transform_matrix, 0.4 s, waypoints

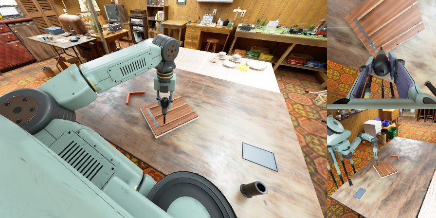R 566 213 967, 0 0 -100, 42 -91 0, 36. Base. Head 28 47. Camera 227 38 1337, 60 32 -73, 47 -88 0
matrix: 0.910 0.416 -0.001 0.566 0.416 -0.910 -0.004 0.213 -0.003 0.003 -1.000 0.967; gripper: 0.036
base: 0.000 0.000 0.000
head: 0.492 0.822

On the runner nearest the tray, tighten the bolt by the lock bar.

matrix: 0.910 0.415 0.000 0.568 0.415 -0.910 -0.004 0.212 -0.001 0.003 -1.000 0.968; gripper: 0.000
head: 0.493 0.822
